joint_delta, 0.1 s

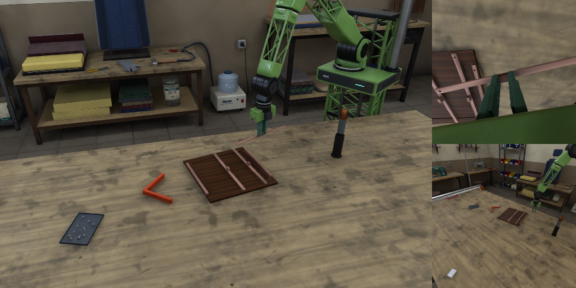R joints -1 50 108 0 22 -80, 836 8 78, 0 0 -100, -99 16 0, 17. Torso joints 700. Base. Camera 2001 908 874, -60 -62 -50, -72 70 -1

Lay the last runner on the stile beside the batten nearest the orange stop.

R500509473500518455494
